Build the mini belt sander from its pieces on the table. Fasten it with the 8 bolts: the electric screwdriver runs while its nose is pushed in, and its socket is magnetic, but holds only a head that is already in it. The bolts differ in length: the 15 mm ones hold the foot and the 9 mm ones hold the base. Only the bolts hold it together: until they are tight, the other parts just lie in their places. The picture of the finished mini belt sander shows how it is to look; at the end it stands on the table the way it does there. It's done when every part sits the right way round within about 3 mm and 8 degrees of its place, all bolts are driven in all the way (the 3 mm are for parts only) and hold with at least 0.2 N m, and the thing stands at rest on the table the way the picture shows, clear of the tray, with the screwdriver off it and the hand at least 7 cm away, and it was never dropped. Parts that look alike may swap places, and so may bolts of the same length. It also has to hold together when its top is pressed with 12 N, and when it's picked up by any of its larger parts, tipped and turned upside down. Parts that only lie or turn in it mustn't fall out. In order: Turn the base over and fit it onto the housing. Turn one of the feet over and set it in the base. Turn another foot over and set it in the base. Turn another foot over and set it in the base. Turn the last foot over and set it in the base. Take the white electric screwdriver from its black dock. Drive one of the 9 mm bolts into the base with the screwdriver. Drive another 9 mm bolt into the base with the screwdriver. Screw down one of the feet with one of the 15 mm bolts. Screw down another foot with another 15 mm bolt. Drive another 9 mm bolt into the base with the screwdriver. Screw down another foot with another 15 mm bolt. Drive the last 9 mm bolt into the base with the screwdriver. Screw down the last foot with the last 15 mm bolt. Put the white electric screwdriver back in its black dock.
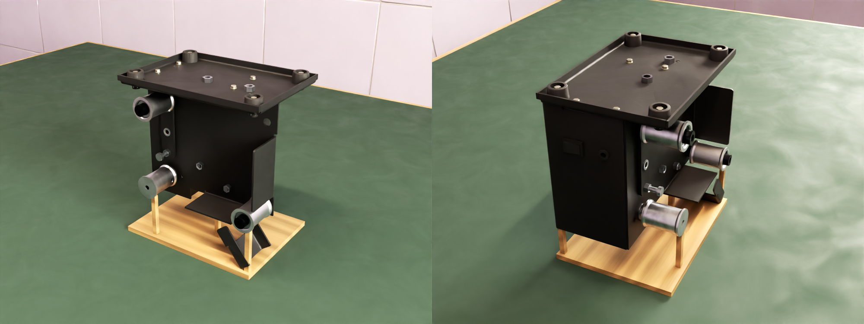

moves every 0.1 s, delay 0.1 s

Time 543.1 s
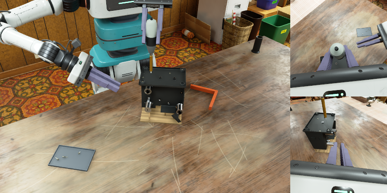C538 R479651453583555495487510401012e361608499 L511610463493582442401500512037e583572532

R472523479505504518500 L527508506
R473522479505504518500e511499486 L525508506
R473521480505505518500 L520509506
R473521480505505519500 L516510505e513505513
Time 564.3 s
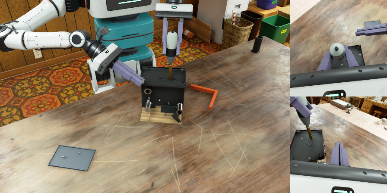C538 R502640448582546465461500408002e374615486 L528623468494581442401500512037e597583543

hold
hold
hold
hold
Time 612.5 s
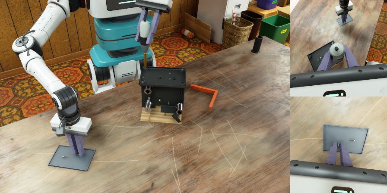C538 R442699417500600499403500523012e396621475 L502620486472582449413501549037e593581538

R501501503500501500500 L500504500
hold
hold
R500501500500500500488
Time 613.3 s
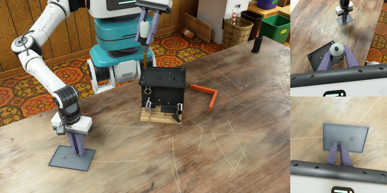C538 R443699418500600499403500524002e395621476 L502620486472582449413501549037e593581538

hold
hold
hold
hold
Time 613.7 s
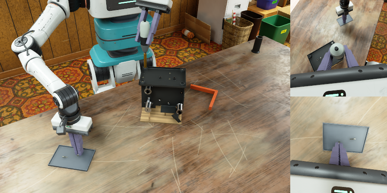C538 R443699418500600499403500524002e395621476 L502621486472582449413501549037e593581538

hold
hold
hold
L500504500
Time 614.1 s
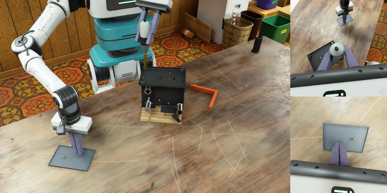C538 R443699418500600499403500524002e395621476 L502621486472582449413501549037e593581538

hold
hold
hold
hold
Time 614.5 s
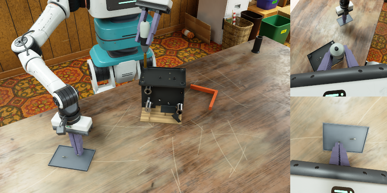C538 R443699418500600499403500524002e395621476 L502621486472581449413501549037e593581538

L499504500
hold
hold
hold
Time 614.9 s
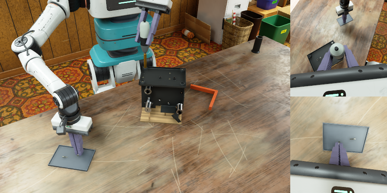C538 R443699418500600499403500524002e395621476 L502621486472582449413501549037e593581538

L500503499
hold
L500504500
hold
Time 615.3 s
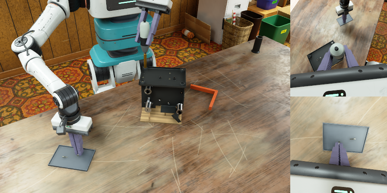C538 R443699418500600499403500524002e395621476 L502621486472582449413501549037e593581538

hold
hold
hold
L500504499
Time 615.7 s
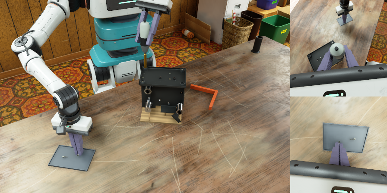C538 R443699418500600499403500524002e395621476 L502621486472582449413501549037e593581538

hold
L500504500
hold
hold
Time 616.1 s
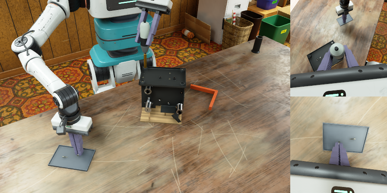C538 R443699418500600499403500524002e395621476 L502621486472582449413501549037e593582538

hold
hold
hold
L499504500
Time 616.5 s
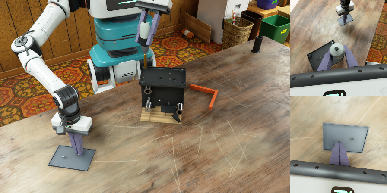C538 R443699418500600499403500524002e395621476 L503621486472582449413501549037e593581538

hold
hold
L500504500
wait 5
L499502500
L499500500
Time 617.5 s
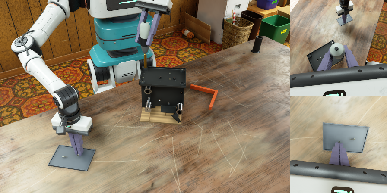C538 R443699418500600499403500524002e395621476 L502621486472582449413501549037e593581538

L500496500
L500491500
L500487500
L500484500
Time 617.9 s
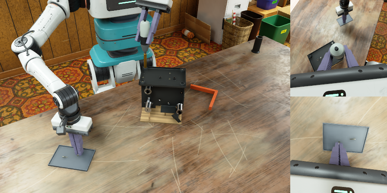C538 R443699418500600499403500524002e395621476 L503619486472582450413501550037e593581538

L500490500
hold
L500499500
hold
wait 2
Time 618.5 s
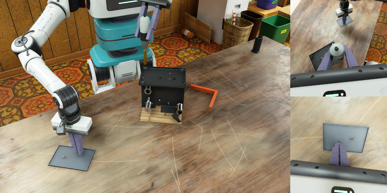C538 R443699418500600499403500524002e395621476 L502616486472582450413501550037e592579538

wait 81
R500499500 L500498499
R500496501 L500496498
R502492501499498499500 L498494494e497494499
R505488502498497498500 L496492487
R508485503496495496500 L492490478500499500500
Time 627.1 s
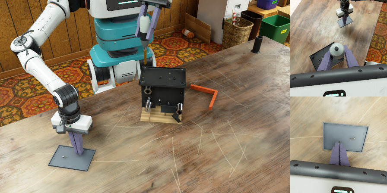C538 R443697419501600498403501522002e394621476 L502614484472582450413501549037e591577537

R510484505495492493500 L490489469500498500500
R514484507494490491500 L488490461499497500500
R518484509492488490500 L487491455499497501500
R519485510491487490500 L486491453
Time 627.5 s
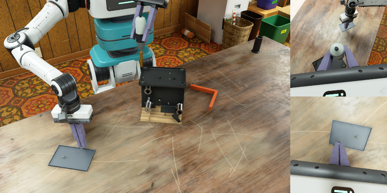C538 R449690421512599490401513509002e385619480 L497610469474582449412500547037e581576529

R519484508491487490500 L486491453499498500500
R519484508491487490500 L487493455499497500500
R519483508490488490500 L488496459e472496486
R519483508489488490500 L491498468499498501500
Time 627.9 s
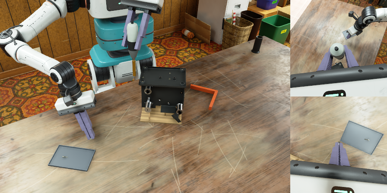C538 R457683425530593480405528486002e377617485 L492608448475582449410500544037e568575521

R519483508488488491500 L495499477
R518484509488488492500 L497501487499499500500
R518485510487489492500 L499501494
R518484510487489492500
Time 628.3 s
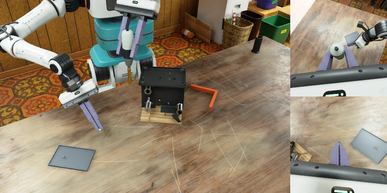C538 R465676429546584470413535464002e371616490 L489608439476582448409500542037e563575519

R518482509486489492500
R518482508486490492500
R517483509485491493500 L500499500
R517483509485491493500
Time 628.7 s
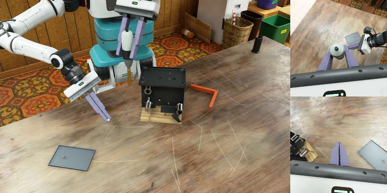C538 R473668433561570462425534444002e366615494 L490608439476582448409500542037e563575519

R518482510485492493500
R517483510484492493500
R517483510483493494500
R517481510483493494500
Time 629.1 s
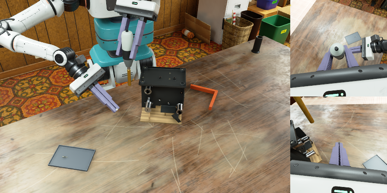C538 R480661437571555456435527429002e364615497 L489608439476582448409500542037e563575519

R517480510483494494500
R516481509484495494500
R514481509485495495500
R511483508488496496500
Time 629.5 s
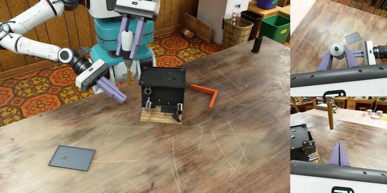C538 R488652441580534451445511417002e364621500 L489608439476582448409500542037e563575519

R508487505491497497500e502514505
R505491502
R503493501498500499500
hold
